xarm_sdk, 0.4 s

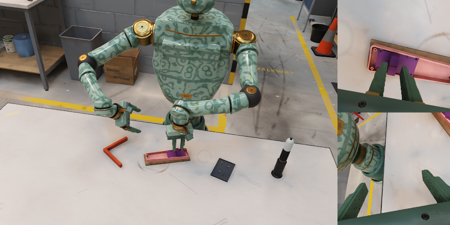R 376 -202 868, -48 59 -65, 87 21 -45, 98. L 467 6 820, 1 0 -100, 35 -94 0, 24. Base. Camera 1409 75 1739, -79 -10 -61, -16 99 5
right.set_servo_cartesian([376.1, -201.7, 867.9, -145.1, -37.8, 80.8])
right.set_gripper_position(756)
left.set_servo_cartesian([466.8, 5.5, 819.7, 179.9, -0.7, 20.5])
left.set_gripper_position(184)
base.move(0.0, 0.0, 0.0)

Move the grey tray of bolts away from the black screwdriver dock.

right.set_servo_cartesian([376.0, -201.7, 868.0, -145.0, -37.9, 80.8])
left.set_servo_cartesian([466.7, 5.0, 836.7, 180.0, -0.6, 20.6])
base.move(0.0, 0.1, 0.0)
